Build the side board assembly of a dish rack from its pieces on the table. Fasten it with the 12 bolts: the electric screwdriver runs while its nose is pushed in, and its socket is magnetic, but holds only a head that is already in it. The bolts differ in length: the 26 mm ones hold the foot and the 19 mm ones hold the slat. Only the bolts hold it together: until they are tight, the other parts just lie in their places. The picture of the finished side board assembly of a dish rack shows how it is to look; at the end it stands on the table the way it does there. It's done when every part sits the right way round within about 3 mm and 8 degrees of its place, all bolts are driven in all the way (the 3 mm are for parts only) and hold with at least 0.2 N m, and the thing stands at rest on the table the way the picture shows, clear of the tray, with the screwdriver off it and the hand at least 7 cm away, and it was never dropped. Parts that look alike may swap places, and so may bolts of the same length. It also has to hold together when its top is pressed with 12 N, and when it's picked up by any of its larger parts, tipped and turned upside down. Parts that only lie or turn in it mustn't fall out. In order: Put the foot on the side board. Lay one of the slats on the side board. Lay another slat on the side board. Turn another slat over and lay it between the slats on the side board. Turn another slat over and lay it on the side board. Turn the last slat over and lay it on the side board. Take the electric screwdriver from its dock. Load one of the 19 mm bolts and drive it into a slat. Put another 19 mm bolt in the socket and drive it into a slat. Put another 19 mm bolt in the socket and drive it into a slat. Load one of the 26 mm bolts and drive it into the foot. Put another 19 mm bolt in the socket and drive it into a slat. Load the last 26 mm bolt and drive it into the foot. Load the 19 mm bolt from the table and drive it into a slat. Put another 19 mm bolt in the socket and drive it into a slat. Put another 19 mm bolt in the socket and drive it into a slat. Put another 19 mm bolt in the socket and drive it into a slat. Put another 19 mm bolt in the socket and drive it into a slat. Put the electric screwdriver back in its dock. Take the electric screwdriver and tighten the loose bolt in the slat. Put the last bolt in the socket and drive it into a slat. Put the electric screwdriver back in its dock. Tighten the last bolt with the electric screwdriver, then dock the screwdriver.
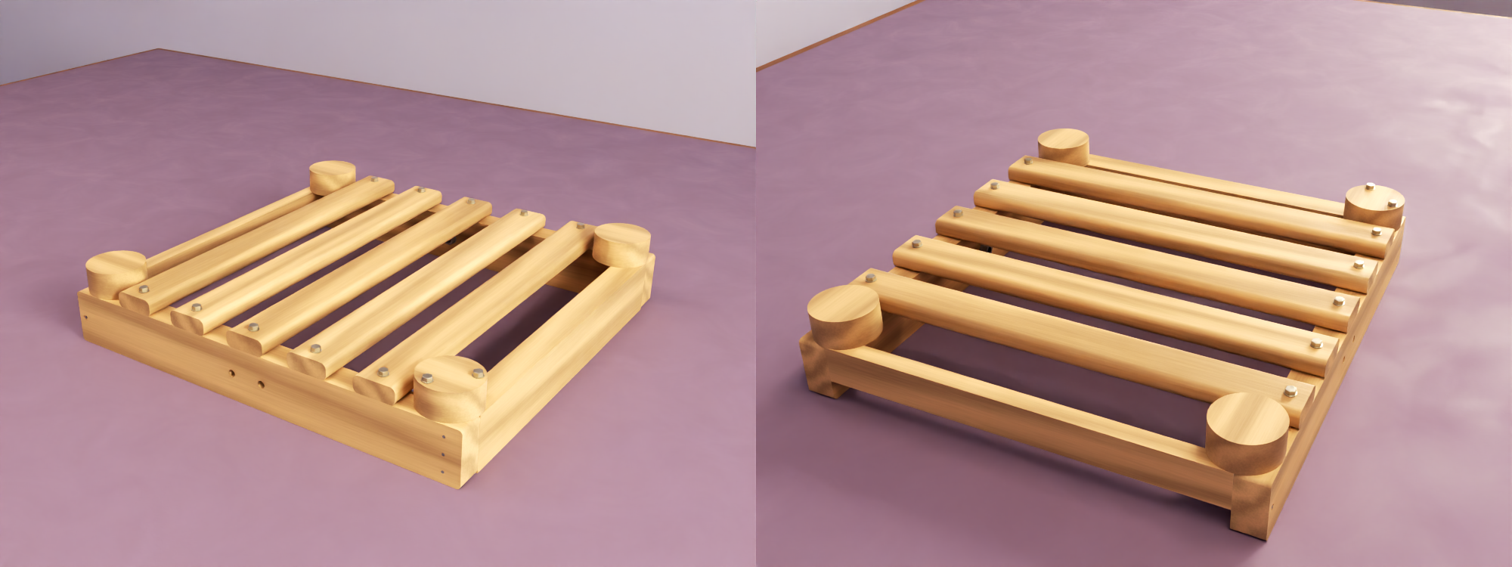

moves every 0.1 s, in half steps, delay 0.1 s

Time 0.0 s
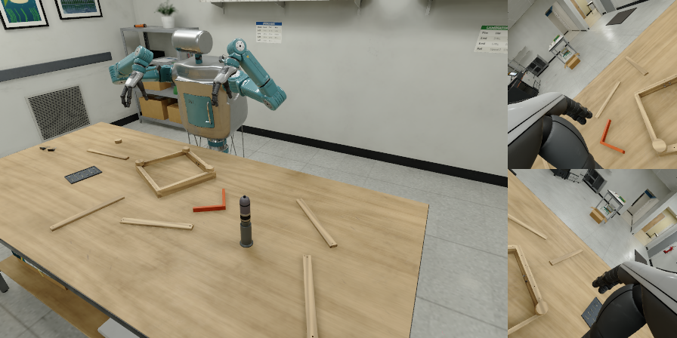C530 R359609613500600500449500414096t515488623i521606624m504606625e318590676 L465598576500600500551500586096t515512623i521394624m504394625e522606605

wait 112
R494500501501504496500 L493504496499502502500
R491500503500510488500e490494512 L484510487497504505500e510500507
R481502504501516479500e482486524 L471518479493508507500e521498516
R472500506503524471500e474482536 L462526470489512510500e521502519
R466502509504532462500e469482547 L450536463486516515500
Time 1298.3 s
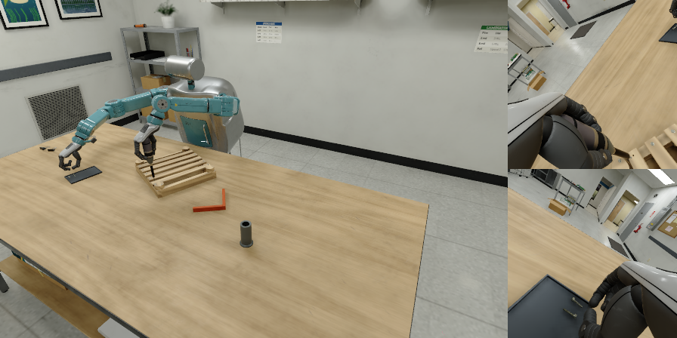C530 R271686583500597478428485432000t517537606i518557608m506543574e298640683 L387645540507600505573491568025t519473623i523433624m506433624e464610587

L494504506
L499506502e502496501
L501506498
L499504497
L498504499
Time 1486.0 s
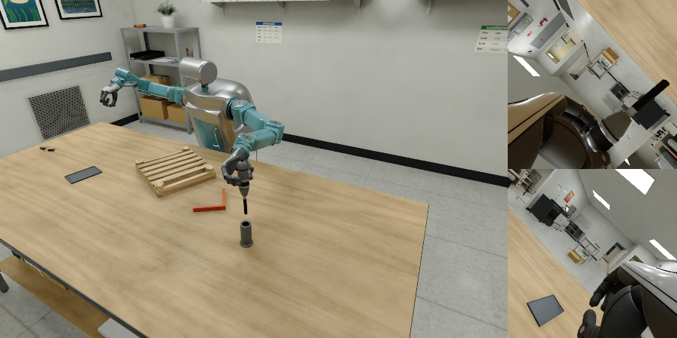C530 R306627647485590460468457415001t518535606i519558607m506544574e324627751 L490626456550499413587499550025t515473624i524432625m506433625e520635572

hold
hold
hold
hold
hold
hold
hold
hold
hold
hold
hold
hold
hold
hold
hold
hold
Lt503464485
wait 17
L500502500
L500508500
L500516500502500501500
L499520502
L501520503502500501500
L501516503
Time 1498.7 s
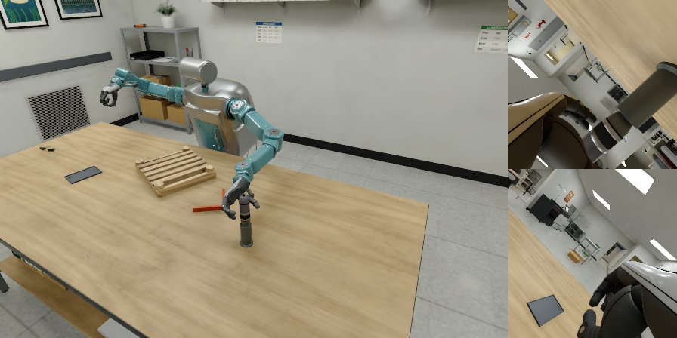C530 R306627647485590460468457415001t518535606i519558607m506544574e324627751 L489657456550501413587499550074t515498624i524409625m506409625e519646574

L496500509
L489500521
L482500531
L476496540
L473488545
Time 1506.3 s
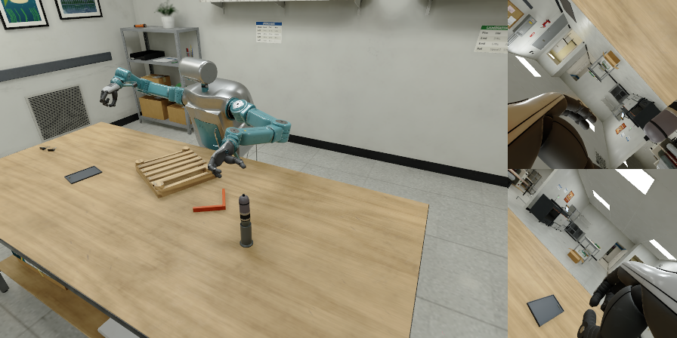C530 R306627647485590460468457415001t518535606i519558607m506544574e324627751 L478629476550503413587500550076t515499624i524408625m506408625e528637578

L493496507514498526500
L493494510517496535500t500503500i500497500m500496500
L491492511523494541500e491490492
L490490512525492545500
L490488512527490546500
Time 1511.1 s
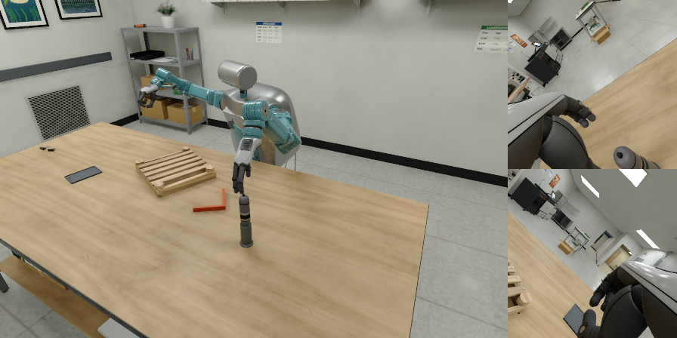C530 R357627640478590463454457422001t518535606i519558607m506544574e393627739 L490629457500600500527500596084t515503624i524404625m507403625e530625526

hold
hold
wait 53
L499508502501500498500
L496520502504500498500
L494536501505500496500
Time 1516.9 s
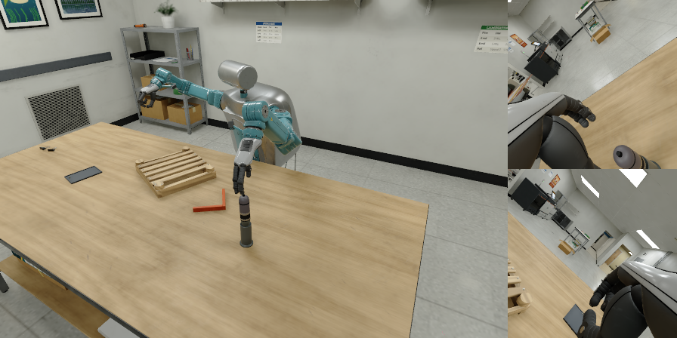C530 R357627640478590463454457422001t518535606i519558607m506544574e393627739 L490630457501600500527500596084t515503624i524404625m507403625e530625526

L494552501508500495500
L497568501
L497576501504500498500
L501576498
L501572498500500500500
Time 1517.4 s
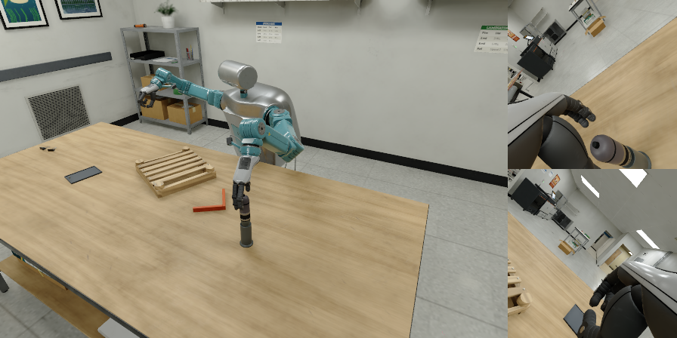C530 R357627640478590463454457422001t518535606i519558607m506544574e393627739 L489646457504600505526494596084t515503624i524404625m507403625e533633525

L502562497
L501550498
L501536498
L501522498
L500510500
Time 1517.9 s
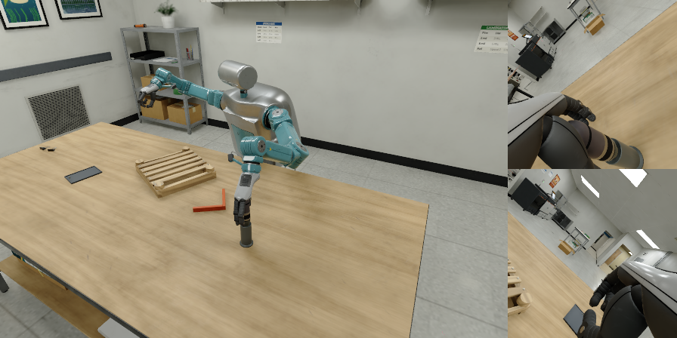C530 R357627640478590463454457422001t518535606i519558607m506544574e393627739 L489660456504600504526495596084t515503624i524404625m507403625e538641526

hold
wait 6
L500502500
L498506499
L498510499
L500512500
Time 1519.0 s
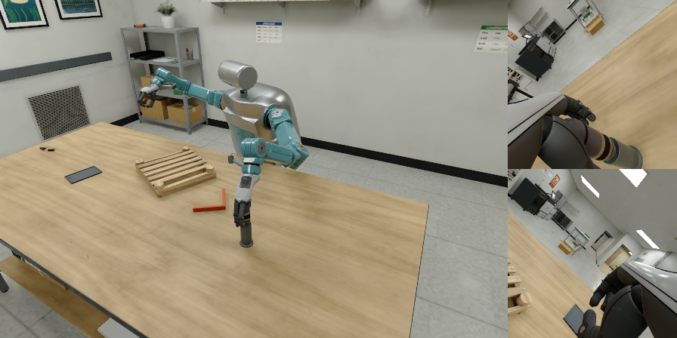C530 R357627640478590463454457422001t518535606i519558607m506544574e393627739 L489661456504600504526495596084t515503624i524404625m507403625e538642526

L500512500
L500512500
L500512500
L501512498
L501514498
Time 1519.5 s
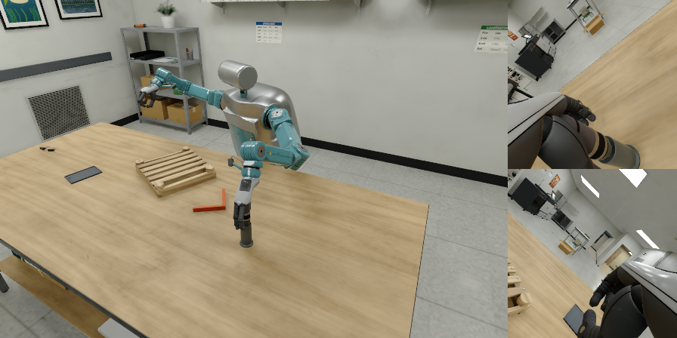C530 R357627640478590463454457422001t518535606i519558607m506544574e393627739 L489664456504600504526495596084t515503624i524404625m507403625e539643526

L501518498
L503520499t501500501
hold
hold
Lt500499500
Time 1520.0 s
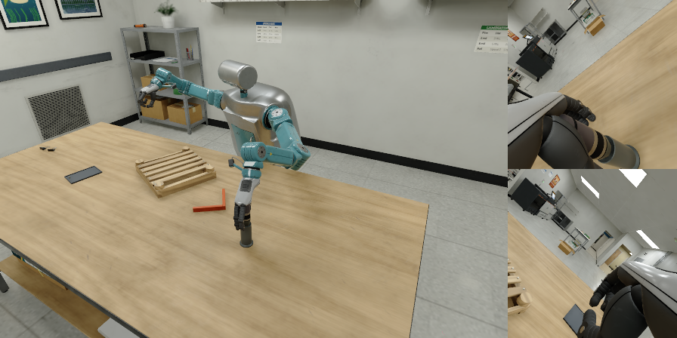C530 R357627640478590463454457422001t518535606i519558607m506544574e393627739 L489664456503600503526496596085t516504625i524404625m507403625e540643527

Lt500498500
hold
hold
hold
hold
Lt499500500
hold
hold
hold
Lt500500499
hold
hold
hold
hold
hold
Lt500500501
hold
hold
hold
Lt500499500
hold
hold
hold
Lt500499500
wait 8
Lt499500500
hold
hold
hold
hold
hold
Lt500501500
hold
hold
Lt501500501
Lt501499501
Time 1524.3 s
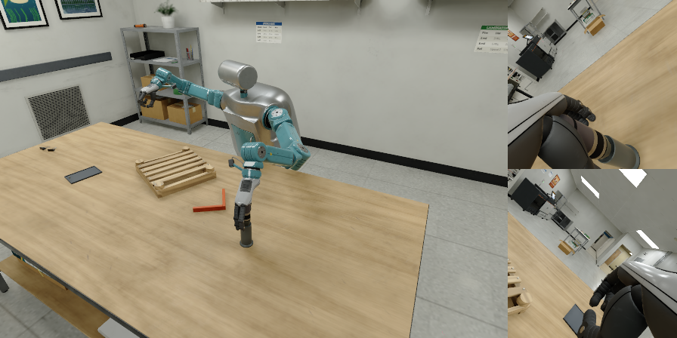C530 R357627640478590463454457422001t518535606i519558607m506544574e393627739 L489664456503600503526496596085t514504624i524404625m507403625e540644527

hold
L501518498t500501500i500506500m500505500
L502520497499500494500
L502520497498500492500i500509500m500509500
Lm500511500
Lt500500499i500506500m500505500
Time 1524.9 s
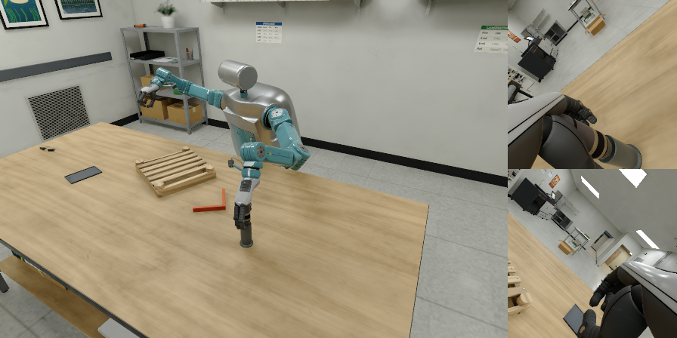C530 R357627640478590463454457422001t518535606i519558607m506544574e393627739 L489664456506600502526497596081t515506624i524411625m506409625e540644526

Lt500500499i500504500m500505500
Lt500491502i499504500
Lt500476503i499509500m500509499
L503520499t501461500i499516498m499515496
Lt502460497i499516498m499515496
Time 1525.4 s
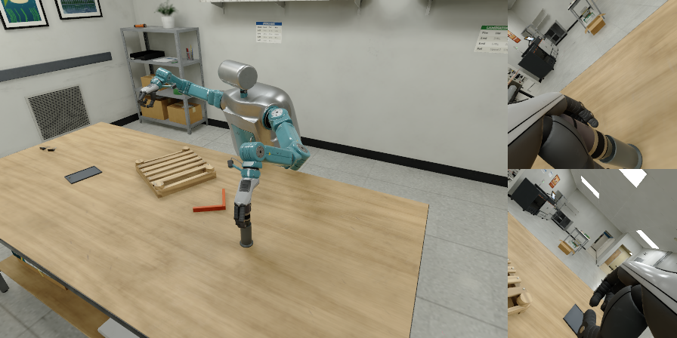C530 R357627640478590463454457422001t518535606i519558607m506544574e393627739 L489664456506600502526497596063t515498626i523420625m506419625e539644526

Lt502468493i499516496m500515496
Lt499508499i501497501m501497503
Lt498512499i501489502m501489504
Lt498517498i501482501m501483503
Lt498513498i500488500m500488500
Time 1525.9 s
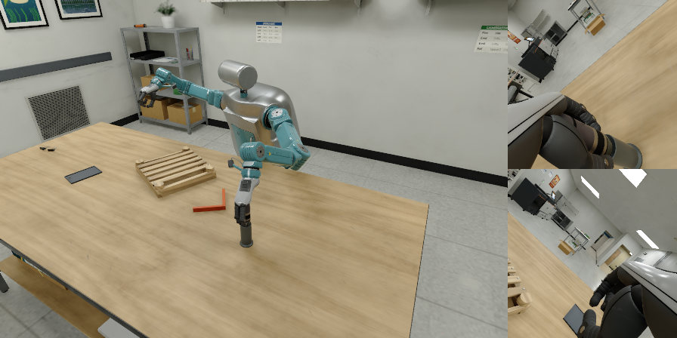C530 R357627640478590463454457422001t518535606i519558607m506544574e393627739 L489664456506600502527497596039t516481625i524427625m506427625e540644527

Lt498510499i500496500m500496500
Li500501500m500501500
L501520498t499501500i500502500m500502500
Lt500499500
Lt500497501
Lt501497501
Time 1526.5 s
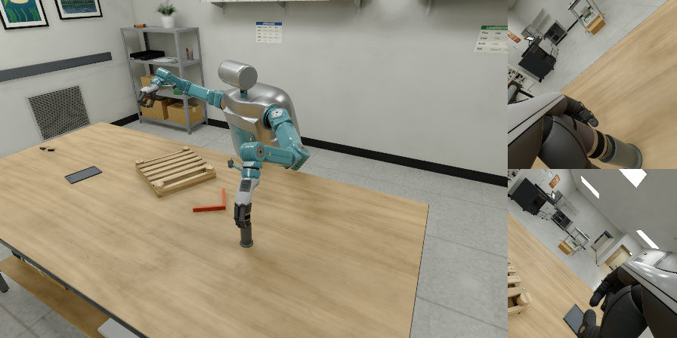C530 R357627640478590463454457422001t518535606i519558607m506544574e393627739 L489664456506600502526497596062t514495623i524417625m507417626e540644526

Lt501496501
Lt501500500i500505500m500505500
hold
Lt500501500i500505500m500505500
Lt500489500m500502499
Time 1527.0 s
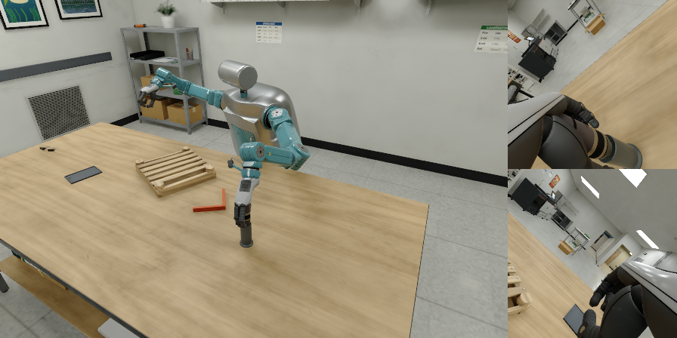C530 R357627640478590463454457422001t518535606i519558607m506544574e393627739 L489664456506600502526497596057t515493624i524421625m507421626e540644526

Lt501474498i499508499m499508498
Lt503462492i498515497m499514495
Lt503468491m499513496
Lt499509501i501493501m500493502
Lt498512502i501491502m501491503
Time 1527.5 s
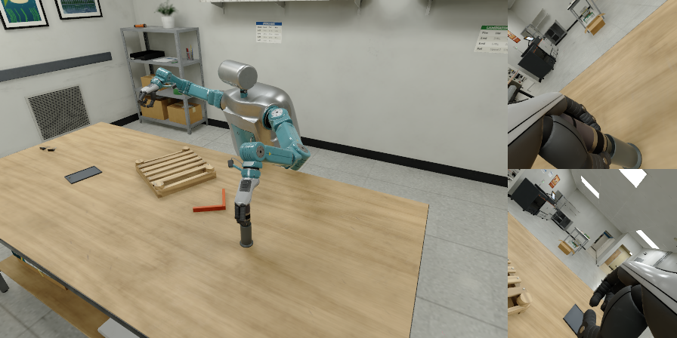C530 R357627640478590463454457422001t518535606i519558607m506544574e393627739 L489665457506600502526497596028t516474623i523431624m506431623e540644527

Lt498512502i501490502m501491503
Lt499507501i500497500m500497501
Li500501499m500501499
Lm500502499
Lt500498500i500501500
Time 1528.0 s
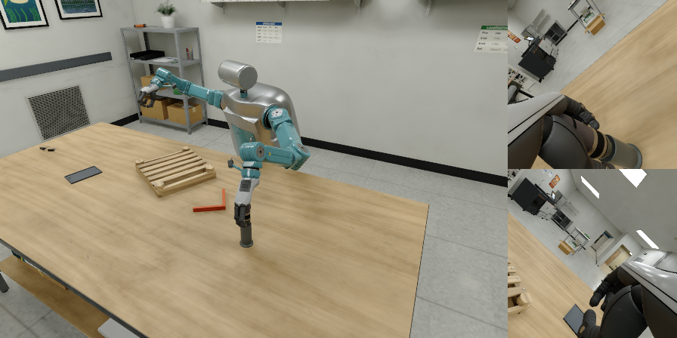C530 R357627640478590463454457422001t518535606i519558607m506544574e393627739 L489664456506600502526497596050t515488625i524424625m506423625e540644526

Lt500497500
Lt500496500
Lt500495500
Lt500495500
Lt500495499
hold
Lt500499500i500502500m500502500
Lt500501500i500505500m500505500
Li500505500
Li500505500m500505500
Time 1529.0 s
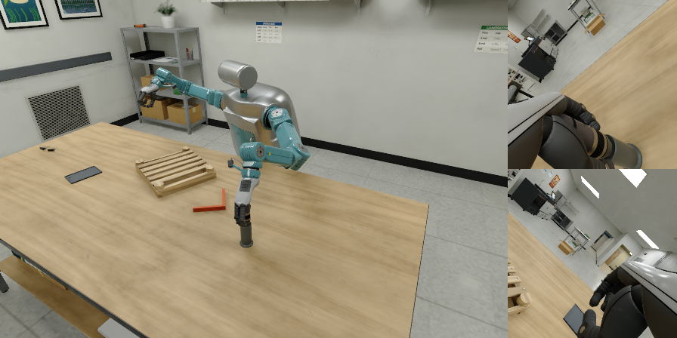C530 R357627640478590463454457422001t518535606i519558607m506544574e393627739 L489664456506600502526497596042t515484624i524427625m506427625e540644526

Li500505500m500505500
Li500505500m500505500
Li500505500m500505500
Lt500494500i500503499m500502499
Lt501477496i499509497m500509496
Lt503464489i498516494m499516493
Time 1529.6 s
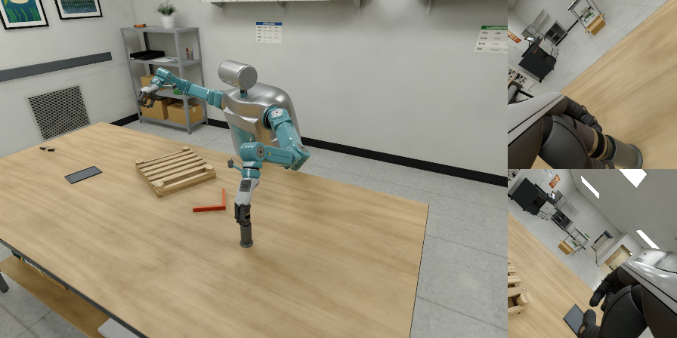C530 R357627640478590463454457422001t518535606i519558607m506544574e393627739 L489664456506600502526497596036t516484624i524433626m506432626e540644526

Lt503465487i497520493m499519491
Lt502469489
Lm499519491
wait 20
Lt502470489
hold
hold
hold
hold
hold
Lt501470489
hold
hold
hold
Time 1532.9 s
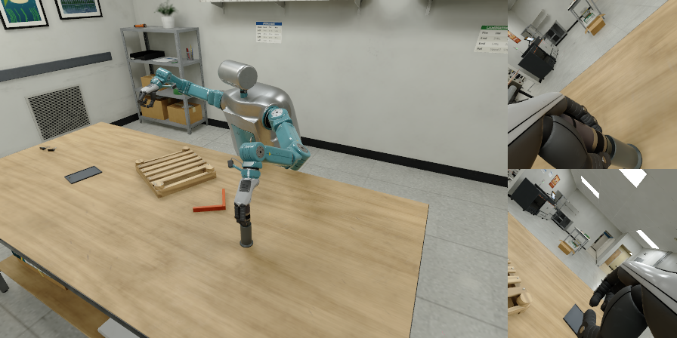C530 R357627640478590463454457422001t518535606i519558607m506544574e393627739 L489665456506600502526497596026t515475623i523434625m506433625e540644527

hold
hold
hold
hold
hold
hold
hold
hold
hold
hold
hold
hold
hold
hold
hold
hold
Li497520492
hold
hold
hold
hold
hold
hold
Lt501470489
hold
hold
hold
hold
hold
hold
hold
hold
hold
hold
hold
hold
hold
hold
hold
hold
hold
hold
hold
hold
hold
Lt500470489
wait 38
Lt500477493i499515495m500515494
Lt500492498i500505498m500505498
Lt500501500i500499500m500499500
Lt500501500i499499500m500499500
Lt499501500i499499500m500499500
Lt499501500i499498500m500498500
Lt500504500i500494500m500495500
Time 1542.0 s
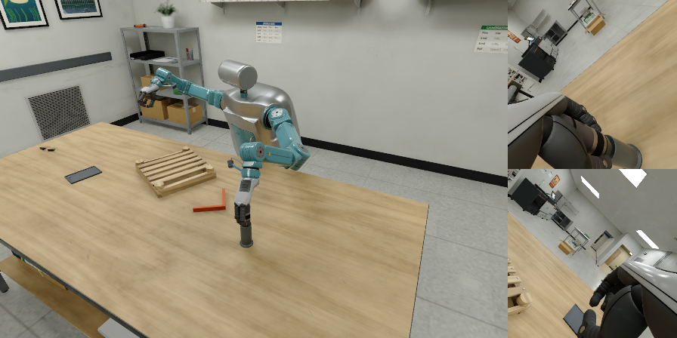C530 R357627640478590463454457422001t518535606i519558607m506544574e393627739 L489664456506600502526497596032t515478623i523432625m505431625e540644526

Lt500509501i500488500m500490500
Lt500509501i501491500m501492500
Lt500507501
Lt500504500
Lt500502500
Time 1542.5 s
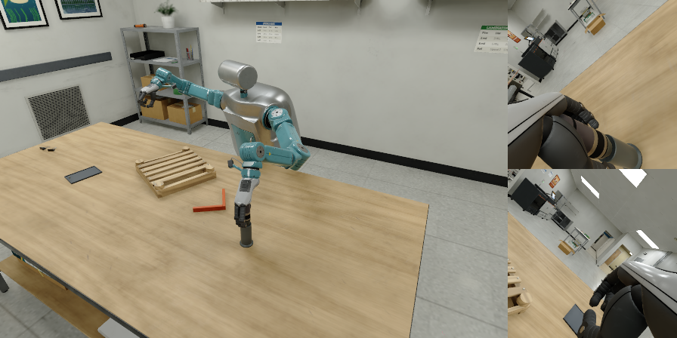C530 R357627640478590463454457422001t518535606i519558607m506544574e393627739 L489664456506600502526497596053t515489624i523421625m506421625e540644526

Lt500503500i500497500m500497500
L501522498t500506500i500494500m500494500
L501526498
L501528498t499504500
L501530498t499500500i500503500m500503500
Lt500493500i500503500m500503500
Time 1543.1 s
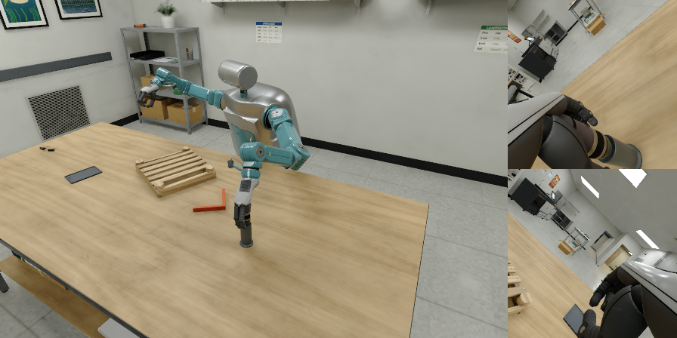C530 R357627640478590463454457422001t518535606i519558607m506544574e393627739 L489665456506600502526497596066t515496624i523415625m506415625e540644527

Lt501479499i500509500m500509499
Lt502465495i499515499m500514497
Lt502464491i499517497m499516495
Lt499510501i501495500m500495501
Lt498516502i501488501m500489503
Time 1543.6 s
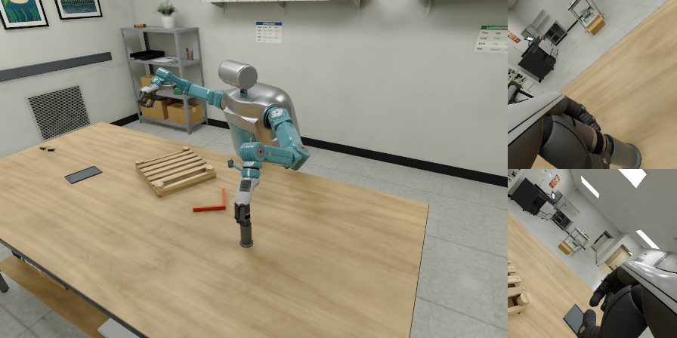C530 R357627641478590463454457422001t518535606i519558607m506544574e393627739 L489665457506600502527497596028t516474623i523431624m506430623e540644527

L502530497t498517502i501488502m501489503
Lt499511500i500496500m500496500
Lm500500499
Lt500500499i500503500m500503500
Lt500499500i500505500m500504500
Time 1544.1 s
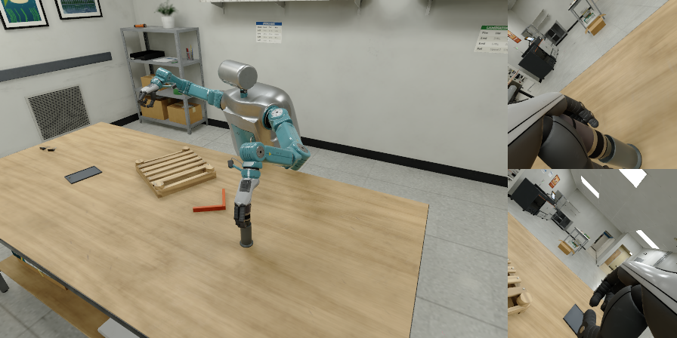C530 R357627640478590463454457422001t518535606i519558607m506544574e393627739 L489665456506600502526497596059t515494624i524419625m506419625e540644527

Lt500498500i500505500m500504500
Lt500493501i500501500m500501500
Lt501480498i499505499m500506498
Lt502467494i499512498m500512497
Lt503462489i498517496m499516495
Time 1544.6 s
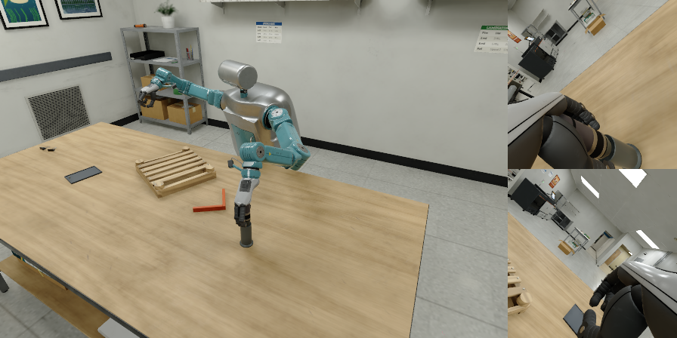C530 R357627640478590463454457422001t518535606i519558607m506544574e393627739 L489665456506600502526497596040t516481624i523426625m506426624e540644527

L502530497t499506502i501496501m500496502
Lt499510502i501492501m500493502
Lt498511502i501491502m501492503
Lt499506501i500497501m500497501
Lm500501500
